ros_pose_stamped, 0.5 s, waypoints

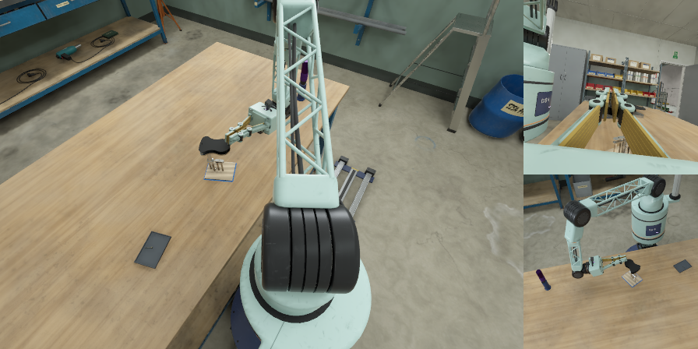R 443 -313 192, 9 97 22, 100 -9 0, 6. Base. Camera 19 149 825, 31 -49 -82, -84 -54 0
pose: {position: {x: 0.4431, y: -0.3132, z: 0.1923}, orientation: {x: -0.460, y: -0.420, z: -0.577, w: 0.528}}
gripper: {position: 0.0058}
base: {forward: 0.0000, left: 0.0000, turn_left: 0.000}

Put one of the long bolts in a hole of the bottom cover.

pose: {position: {x: 0.4434, y: -0.3119, z: 0.1840}, orientation: {x: -0.460, y: -0.420, z: -0.577, w: 0.528}}
gripper: {position: 0.0000}
